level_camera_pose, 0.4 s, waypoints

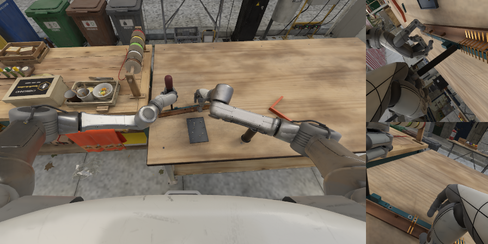R 75 656 513, -26 97 -6, -21 0 98, 21, tips 15 25 122, 17 77 124, 7 47 80, -11 43 71. L -82 551 549, -17 11 98, -98 -11 -16, 0, tips 23 -67 114, 22 -45 68, 6 -43 69, -11 -40 64. Base. Head 0 58. Camera 683, 0 85 53, 100 0 0
R519664378474597494479500598021t500500500i500500500m500500500r500500500 L480638387483511598402489484000t500500500i500500500m500500500r500500500 B500500500 E500500

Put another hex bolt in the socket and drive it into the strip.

Ri500499500r500500499 L469641385487507599407532485000t501497498i499499496m501492496r499493492
